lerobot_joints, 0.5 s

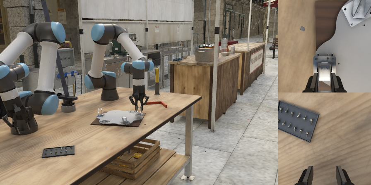R joints -72 -21 139 110 79 -46, 310 -612 128, 14 19 -97, -43 -87 -23, 39. L joints 23 24 102 126 90 -47, 553 65 81, 0 0 -100, -94 -34 0, 21. Camera 1423 -1412 576, -49 84 -23, 86 50 -2
{"right_j1.pos": -72.2, "right_j2.pos": -21.1, "right_j3.pos": 139.1, "right_j4.pos": 110.1, "right_j5.pos": 79.0, "right_j6.pos": -46.2, "right_grip.pos": 46, "left_j1.pos": 23.0, "left_j2.pos": 24.2, "left_j3.pos": 101.7, "left_j4.pos": 125.9, "left_j5.pos": 89.9, "left_j6.pos": -47.1, "left_grip.pos": 25}

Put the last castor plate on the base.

{"right_j1.pos": -77.4, "right_j2.pos": -8.5, "right_j3.pos": 133.8, "right_j4.pos": 122.5, "right_j5.pos": 86.1, "right_j6.pos": -34.7, "right_grip.pos": 46, "left_j1.pos": 23.0, "left_j2.pos": 24.2, "left_j3.pos": 101.6, "left_j4.pos": 125.8, "left_j5.pos": 89.9, "left_j6.pos": -47.1, "left_grip.pos": 16}
